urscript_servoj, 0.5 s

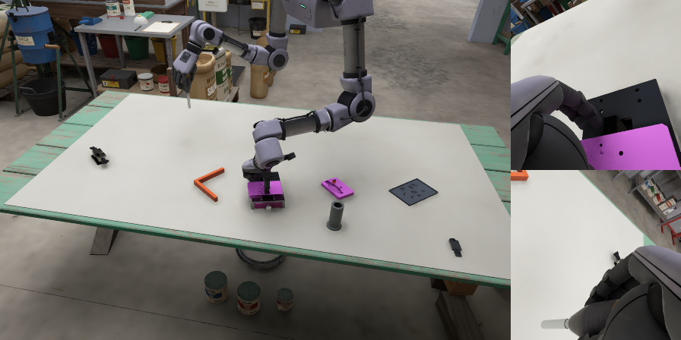R joints -4 1 122 9 -88 -43, 420 -269 231, 5 -29 -96, 77 62 -15, 23, tips 14 27 124, 22 65 126, 5 64 125, -12 58 122, -31 59 109. L joints -12 13 99 50 -86 -83, 285 240 55, -9 -1 -100, -11 99 0, 67, tips 15 -8 125, 24 -85 125, 5 -96 126, -11 -40 66, -27 -38 59. Torso joints 605. Base. Camera 667 1178 827, -29 -76 -58, -94 35 1
servoj([-0.0640, 0.0147, 2.1355, 0.1539, -1.5313, -0.7428]) # right
rq_move(194) # right
set_thumb([0.014, 0.027, 0.124]) # right
set_index([0.022, 0.065, 0.126]) # right
set_middle([0.005, 0.064, 0.125]) # right
set_ring([-0.012, 0.058, 0.122]) # right
set_little([-0.031, 0.059, 0.109]) # right
servoj([-0.2104, 0.2310, 1.7254, 0.8800, -1.5049, -1.4420]) # left
rq_move(76) # left
set_thumb([0.015, -0.008, 0.125]) # left
set_index([0.024, -0.085, 0.125]) # left
set_middle([0.005, -0.096, 0.126]) # left
set_ring([-0.011, -0.040, 0.066]) # left
set_little([-0.027, -0.038, 0.059]) # left
set_torso([0.605])
set_base([0.000, 0.000, 0.0000])

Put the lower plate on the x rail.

servoj([-0.0626, 0.0144, 2.1374, 0.1536, -1.5341, -0.7426]) # right
rq_move(233) # right
set_thumb([0.020, 0.066, 0.107]) # right
set_index([0.020, 0.038, 0.114]) # right
set_middle([0.005, 0.052, 0.121]) # right
set_ring([-0.012, 0.057, 0.122]) # right
servoj([-0.2366, 0.2682, 1.8621, 0.9113, -1.5641, -1.3455]) # left
rq_move(88) # left
set_thumb([0.015, -0.009, 0.125]) # left
set_index([0.024, -0.085, 0.126]) # left
set_middle([0.005, -0.087, 0.125]) # left
set_ring([-0.012, -0.041, 0.065]) # left
set_base([0.000, 0.000, 0.0001])
